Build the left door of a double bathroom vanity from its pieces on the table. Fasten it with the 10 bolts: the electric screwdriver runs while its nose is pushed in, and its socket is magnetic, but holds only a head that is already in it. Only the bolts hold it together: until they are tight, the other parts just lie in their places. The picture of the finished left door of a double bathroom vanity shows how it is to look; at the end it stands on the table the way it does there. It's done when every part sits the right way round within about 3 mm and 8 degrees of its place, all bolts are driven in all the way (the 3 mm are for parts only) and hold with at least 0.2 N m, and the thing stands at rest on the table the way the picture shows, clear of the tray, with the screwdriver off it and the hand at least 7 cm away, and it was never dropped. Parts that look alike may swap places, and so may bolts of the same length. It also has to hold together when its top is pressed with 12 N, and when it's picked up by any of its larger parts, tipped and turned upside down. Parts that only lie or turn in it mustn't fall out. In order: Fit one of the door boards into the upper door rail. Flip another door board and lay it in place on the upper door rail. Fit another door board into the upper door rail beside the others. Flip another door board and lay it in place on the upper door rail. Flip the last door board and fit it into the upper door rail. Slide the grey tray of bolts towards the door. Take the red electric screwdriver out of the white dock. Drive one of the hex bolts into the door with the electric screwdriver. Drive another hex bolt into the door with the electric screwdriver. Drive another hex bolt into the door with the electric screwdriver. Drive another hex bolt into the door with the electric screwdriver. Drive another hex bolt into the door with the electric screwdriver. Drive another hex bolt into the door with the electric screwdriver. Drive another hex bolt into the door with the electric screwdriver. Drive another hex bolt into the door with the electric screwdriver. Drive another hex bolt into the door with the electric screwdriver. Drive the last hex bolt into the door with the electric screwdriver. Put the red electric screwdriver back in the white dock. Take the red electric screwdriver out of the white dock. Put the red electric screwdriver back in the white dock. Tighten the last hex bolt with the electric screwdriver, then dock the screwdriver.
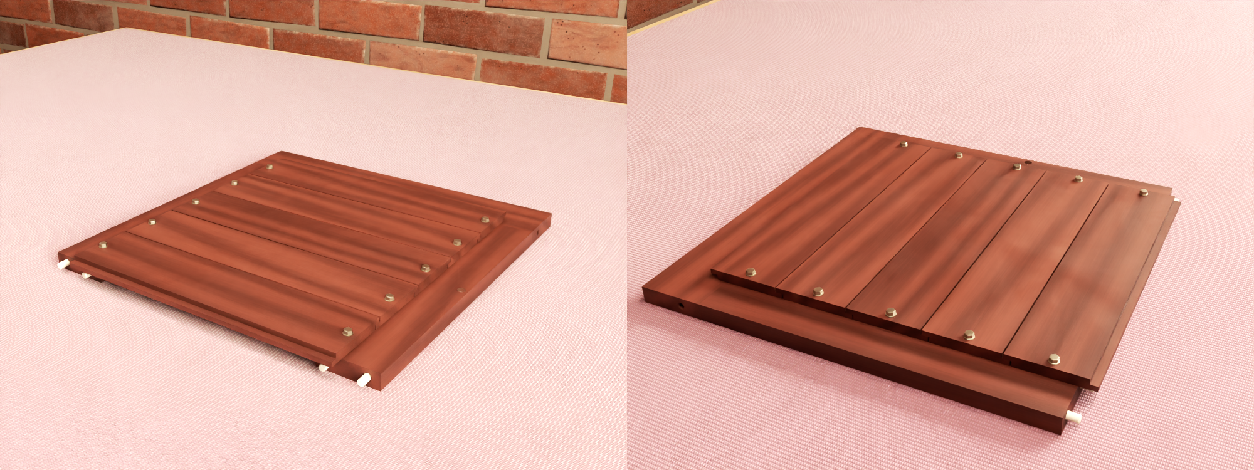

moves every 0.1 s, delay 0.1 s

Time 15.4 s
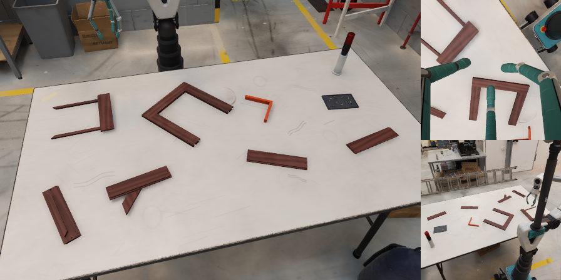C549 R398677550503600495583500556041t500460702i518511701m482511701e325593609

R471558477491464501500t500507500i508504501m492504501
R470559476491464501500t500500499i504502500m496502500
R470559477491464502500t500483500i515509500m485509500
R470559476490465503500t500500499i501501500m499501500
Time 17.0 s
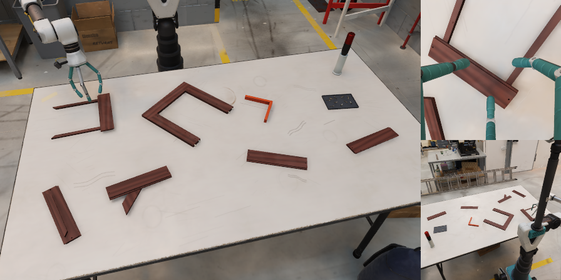C549 R366736525514595473475530592080t500454699i541523700m459523700e302658614

R501497501
hold
hold
B503502500
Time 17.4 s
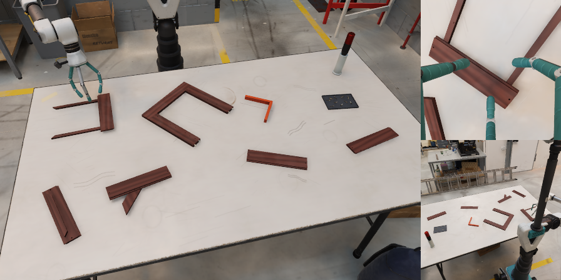C549 R367736525514595473475530592080t500454699i541523700m459523700e302658614

B513508500
B526517500
B537525500
B540528500
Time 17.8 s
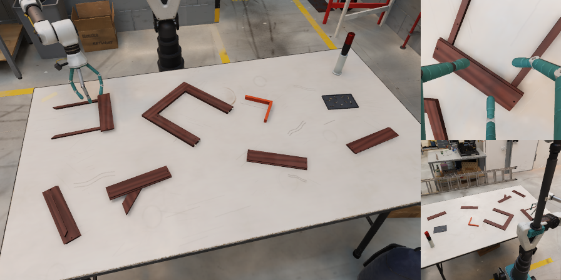C549 R370736519515595473476530592080t500454699i541523700m459523700e309656606

B535524499
B522514500
hold
hold
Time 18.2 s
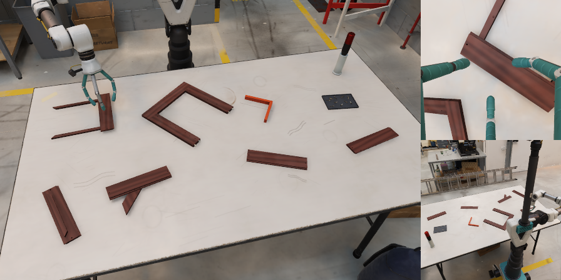C549 R386734509512596473475529592080t500454699i541523700m459523700e319658599

hold
hold
hold
hold
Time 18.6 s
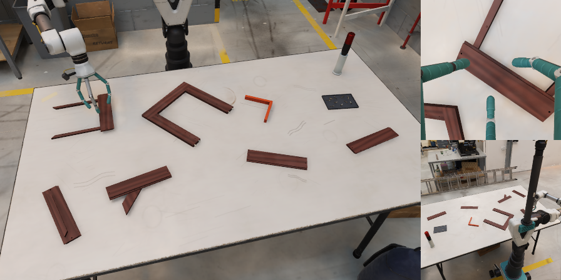C549 R378737508515595474476530592080t500454699i541523700m459523700e316659599

hold
hold
hold
hold
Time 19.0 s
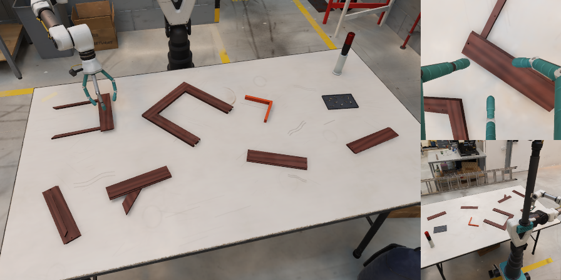C549 R387734510512595473475530592080t500454699i541523700m459523700e319658599

hold
hold
hold
R510493504 B500501500
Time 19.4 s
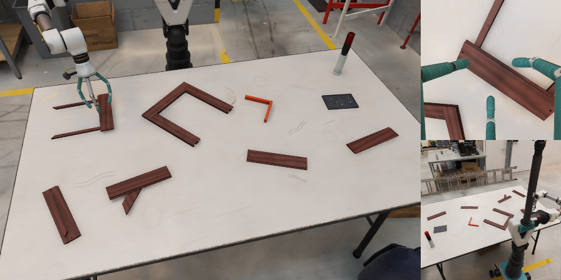C549 R379737508515595474476530592080t500454699i541523700m459523700e317658598

hold
hold
hold
hold
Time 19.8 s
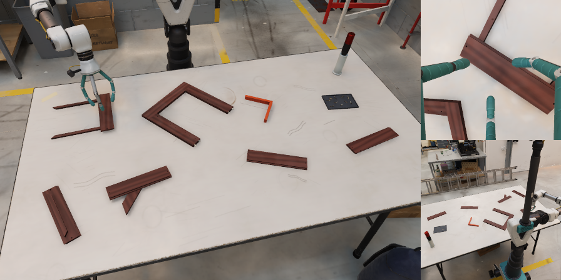C549 R384735509513595473475530592080t500454699i541523700m459523700e318657598

hold
hold
hold
hold
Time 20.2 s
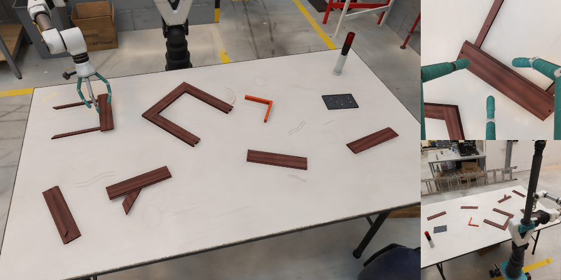C549 R379737508515595473476530592080t500454699i541523700m459523700e316658598

hold
hold
hold
hold
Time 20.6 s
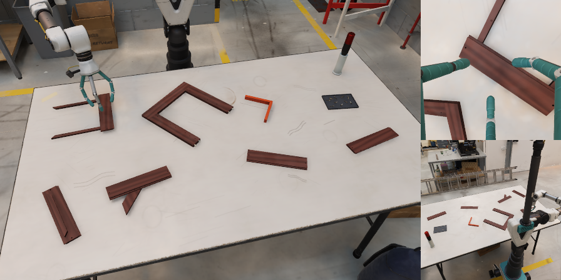C549 R383735509513595473475530592080t500454699i541523700m459523700e318658598

hold
hold
hold
hold
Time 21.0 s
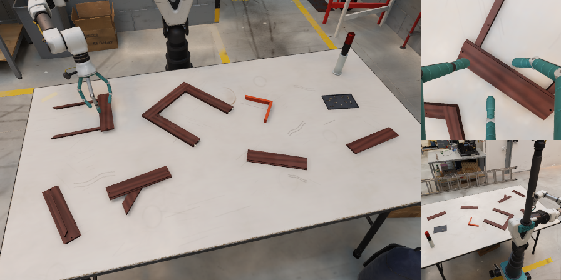C549 R380736508515595473476530592080t500454699i541523700m459523700e317658598

hold
hold
hold
hold
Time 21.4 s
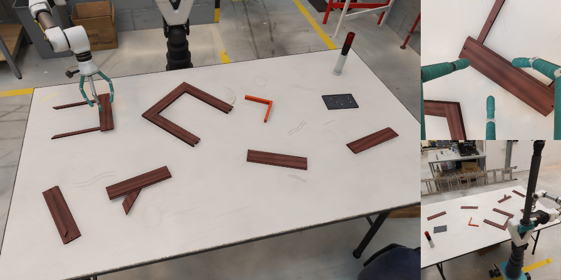C549 R383735509513595473475530592080t500454699i541523700m459523700e317658599

hold
hold
hold
hold
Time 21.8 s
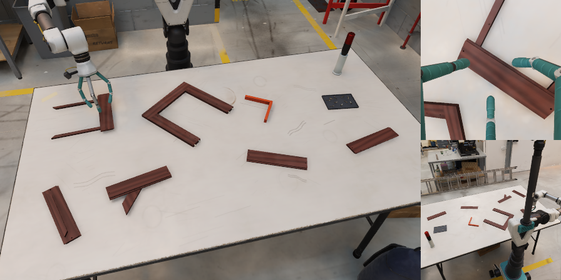C549 R381736508514595473476530592080t500454699i541523700m459523700e317659599

hold
hold
hold
hold
